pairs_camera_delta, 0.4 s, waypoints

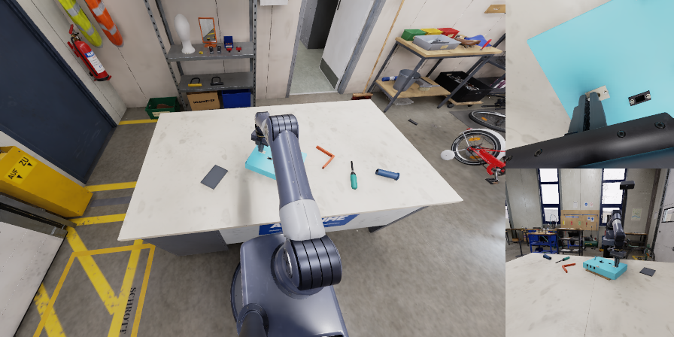R 48 -114 1024, 0 60 80, 86 41 -30, 5. Base. Head -6 54. Camera 843, 0 -59 -81

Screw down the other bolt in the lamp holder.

position x=+0 y=+0 z=+1 rotation rx=+0.1 ry=+0.5 rz=+0.0 grip=-5 | base forward=+0 left=+0 turn_left=+0.0 | head pan=-0.4 tilt=-0.2
